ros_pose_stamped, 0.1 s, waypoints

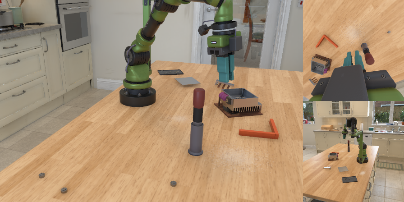R 413 -347 252, 14 0 -99, -50 -86 -7, 12. Camera 464 -1164 485, -30 88 -36, 95 32 0
pose: {position: {x: 0.4132, y: -0.3474, z: 0.2518}, orientation: {x: -0.963, y: 0.259, z: -0.066, w: 0.019}}
gripper: {position: 0.0123}

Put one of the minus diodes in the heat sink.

pose: {position: {x: 0.3889, y: -0.4136, z: 0.2104}, orientation: {x: -0.954, y: 0.289, z: -0.081, w: 0.007}}
